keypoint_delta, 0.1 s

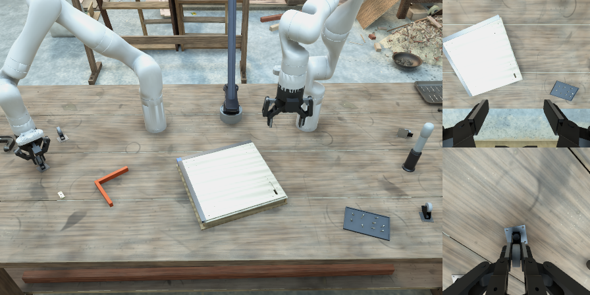R -703 1006 1006, 0 100 0, -77 0 -64, 14. L 196 727 877, 0 100 0, 100 0 1, 85. Camera 1812, 0 69 73, 100 0 0

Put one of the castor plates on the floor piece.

R501497500488499491510499509 L506499501499499502499499496
